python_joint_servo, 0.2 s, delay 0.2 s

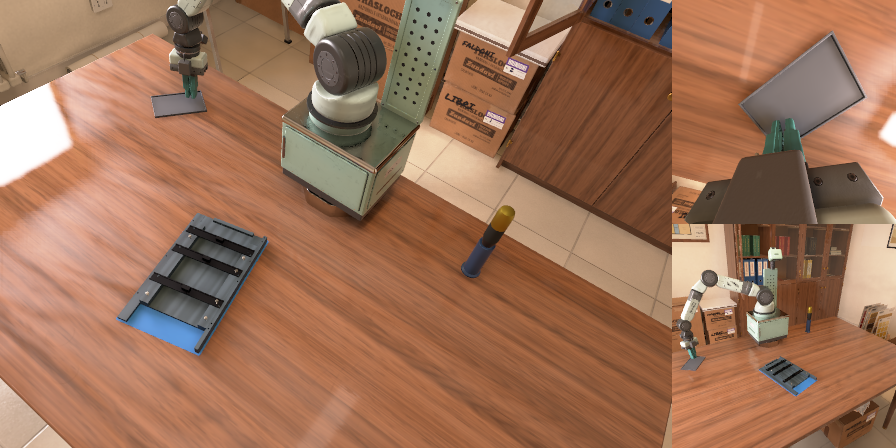R joints 107 65 20 88 -20 35 -110, -7 -548 786, 12 7 -99, 49 -87 0, 6. Camera 781 397 1703, -56 -28 -78, -57 81 12
arm.servo_j([1.867, 1.141, 0.349, 1.527, -0.358, 0.616, -1.913])
arm.gripper.move(0.006)

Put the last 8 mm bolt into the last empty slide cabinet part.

arm.servo_j([1.856, 1.153, 0.330, 1.526, -0.331, 0.587, -1.849])
